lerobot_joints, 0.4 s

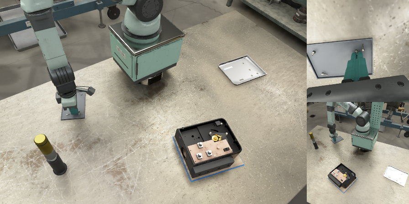R joints 95 56 15 123 99 -13 -73, 57 -395 16, 0 0 -100, 93 -37 0, 2. Camera 662 -489 829, -46 40 -80, 57 82 8
{"j1.pos": 94.6, "j2.pos": 56.1, "j3.pos": 15.4, "j4.pos": 123.2, "j5.pos": 98.6, "j6.pos": -13.0, "j7.pos": -72.7, "grip.pos": 2}

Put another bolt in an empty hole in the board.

{"j1.pos": 95.7, "j2.pos": 55.2, "j3.pos": 16.7, "j4.pos": 123.6, "j5.pos": 100.4, "j6.pos": -14.0, "j7.pos": -74.7, "grip.pos": 0}
